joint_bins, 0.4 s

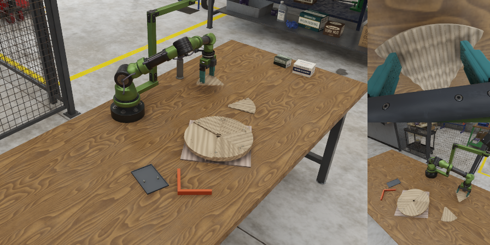R joints -36 59 67 85 -81 86 77, 133 472 72, 0 1 -100, -11 99 0, 88. Camera 1272 -1065 1079, -53 63 -57, 76 65 2

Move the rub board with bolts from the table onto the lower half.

177 114 140 161 135 120 102 254
